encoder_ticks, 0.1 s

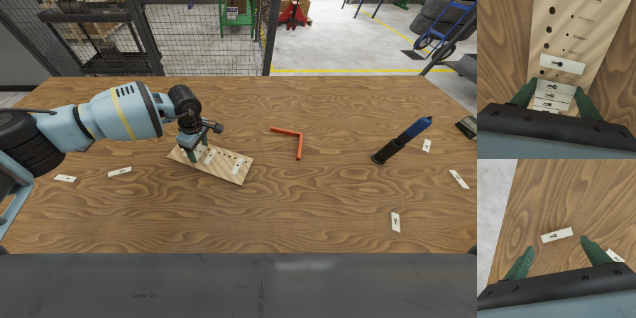R joints 50 103 -54 67 119 -65 11, 289 -770 816, 3 3 -100, 76 65 4, 88. L joints 111 28 -93 86 -99 83 -54, 562 144 784, 1 2 -100, -92 39 0, 72. Torso joints 357. Base. Head 0 55. Camera 203 0 1247, 57 0 -82, 0 -100 0
2620,3216,1433,2806,3406,1311,2176,88,3314,2372,993,3030,921,2995,1433,72,357,0,0,2048,2047,2673

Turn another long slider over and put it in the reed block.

2619,3216,1434,2806,3405,1310,2176,88,3313,2374,992,3032,915,2989,1434,86,357,0,0,2048,2047,2673
